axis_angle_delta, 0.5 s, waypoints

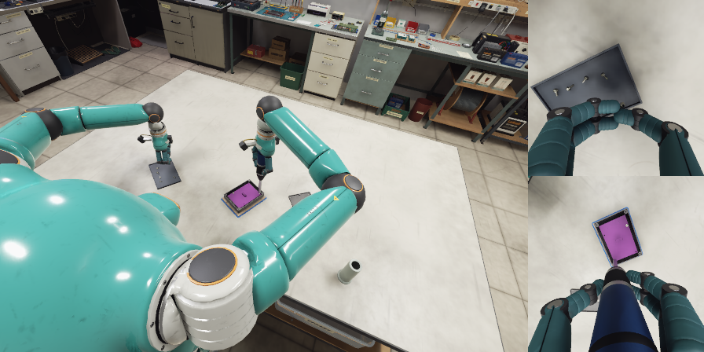R 507 -127 939, 2 2 -100, 71 71 3, 27, tips 0 -23 144, 12 21 146, -12 21 146. L 494 293 793, 0 0 -100, 90 44 0, 0, tips 0 6 128, 12 -4 130, -12 -4 130. Base. Camera -33 -307 1530, 64 20 -74, 38 -92 8

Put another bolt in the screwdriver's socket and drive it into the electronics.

right position: 0.1 0.0 0.1; gripper: 1.2; thumb: 0.0 3.1 -1.5; index: 0.0 -2.5 -1.0; middle: 0.0 -2.4 -0.9
left position: 0.0 -0.1 0.9; rotation: -0.41 -0.21 0.89 0.5; thumb: 0.0 -0.2 -0.1; index: 0.0 0.2 -0.1; middle: 0.0 0.1 0.0
base: 0.0 0.0 0.0
